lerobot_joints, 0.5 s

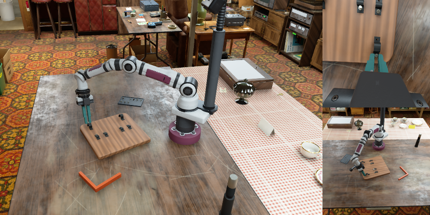R joints 70 68 48 -11 87 -164, 229 -468 44, 18 22 -96, 88 -47 5, 8. Camera 1142 506 932, -74 -42 -52, -51 86 3
{"j1.pos": 70.4, "j2.pos": 68.2, "j3.pos": 48.0, "j4.pos": -10.7, "j5.pos": 87.1, "j6.pos": -163.5, "grip.pos": 10}

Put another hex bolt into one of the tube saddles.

{"j1.pos": 70.4, "j2.pos": 68.4, "j3.pos": 48.1, "j4.pos": -10.5, "j5.pos": 86.6, "j6.pos": -163.4, "grip.pos": 0}
